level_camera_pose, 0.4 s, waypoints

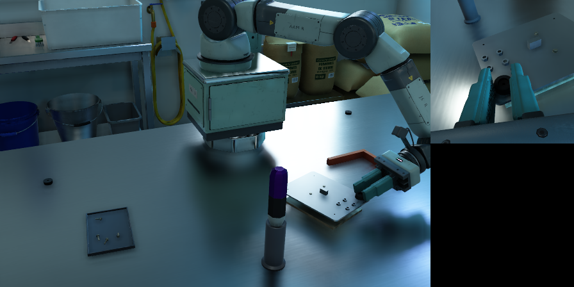R 339 549 861, -87 33 -37, -39 0 92, 22. Camera 1364, 0 44 90, 100 1 0
R585637465413533463461500592022

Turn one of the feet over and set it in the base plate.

R585638465413533463461500592034
